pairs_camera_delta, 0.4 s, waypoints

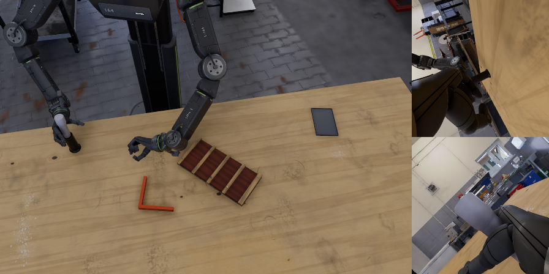R -502 -19 1255, 87 38 -32, -50 64 -58, 81, tips 13 -10 103, 18 88 105, 3 90 105, -10 90 102, -24 88 85. L -286 74 1274, -73 68 4, 58 65 -49, 4, tips 15 -27 90, 15 -52 92, 5 -36 62, -9 -34 56, -18 -33 50. Base. Camera 1200, 1 -55 -84

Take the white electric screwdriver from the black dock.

R: position x=+1 y=+0 z=+0 rotation rx=+0.0 ry=+0.1 rz=+0.0 grip=-22 thumb thumb_x=+6 thumb_y=+17 thumb_z=+3 index index_x=+0 index_y=-29 index_z=-3 middle middle_x=+1 middle_y=-17 middle_z=-2 ring ring_x=+0 ring_y=-10 ring_z=+0 little little_x=+1 little_y=-6 little_z=+3 | L: position x=+0 y=+0 z=+0 rotation rx=+0.0 ry=+0.0 rz=+0.0 grip=+1 thumb thumb_x=+0 thumb_y=+0 thumb_z=+0 middle middle_x=+0 middle_y=+0 middle_z=+0 little little_x=+0 little_y=+0 little_z=+0 | base forward=+0 left=+0 turn_left=+0.0
